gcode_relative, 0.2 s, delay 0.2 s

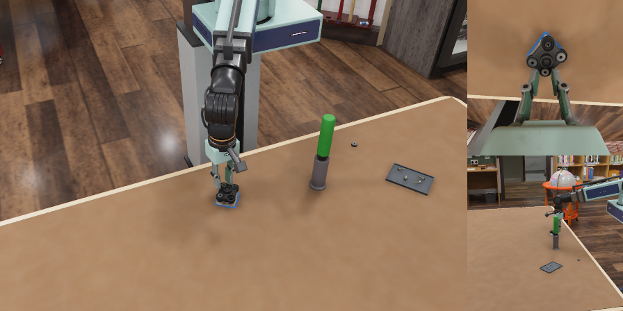R 469 -254 44, 0 0 -100, 13 -99 0, 24. Base. Camera 1267 -573 879, -69 30 -66, 40 92 0

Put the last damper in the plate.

G91 G1 X0.0 Y-0.1 Z3.3 A0.0 B0.0 C0.0 S23.7
